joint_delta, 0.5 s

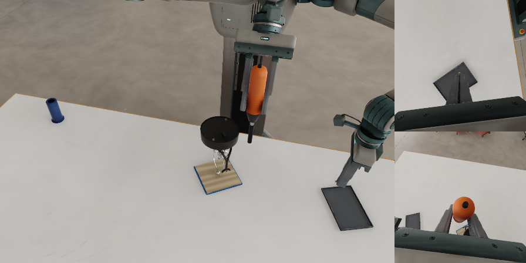R joints 107 6 -90 99 -109 91 -87, 651 92 1130, 58 0 -82, 0 -100 0, 36. L joints 82 63 -99 107 -96 70 -51, 558 369 835, 4 -10 -99, -99 10 -5, 2. Torso joints 699. Base. Camera 1274 125 1626, -71 -19 -68, -26 97 -1

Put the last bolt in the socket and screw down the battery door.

R500500500501500500501490 L410502624454795296390498 T501
